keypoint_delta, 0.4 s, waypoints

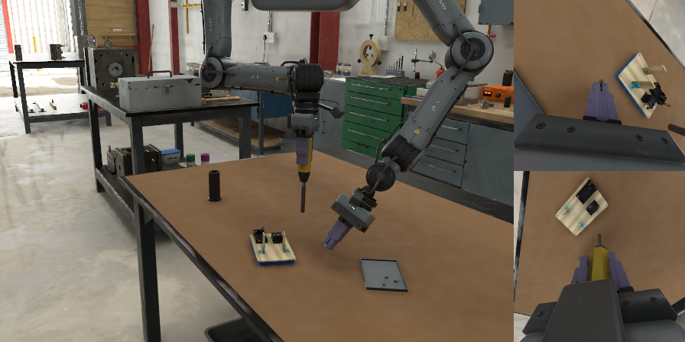R 127 335 1216, 0 100 0, 38 0 92, 32. L 186 527 1106, -59 80 -14, -66 -37 66, 2. Base. Camera 594, 0 29 96, 100 -1 0

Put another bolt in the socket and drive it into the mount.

R499500500517500529488500471 L492536570448431475433422473 B500500500
